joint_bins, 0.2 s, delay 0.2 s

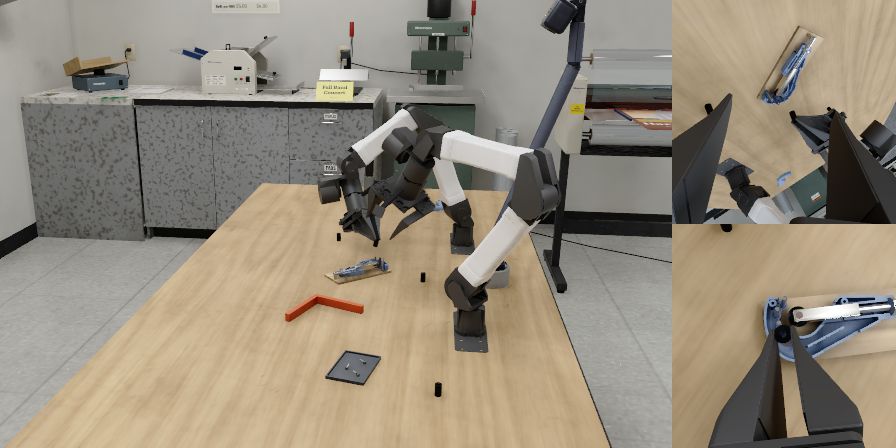R joints 19 21 104 63 49 60, 301 -67 88, -31 59 -75, 73 65 20, 12. L joints 32 -34 118 64 79 -86, 270 180 200, 35 -44 -83, 75 -40 53, 75. Camera 153 1757 693, 13 -95 -30, -99 -14 0

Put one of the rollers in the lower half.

130 135 128 128 127 142 5 128 128 128 128 128 128 255
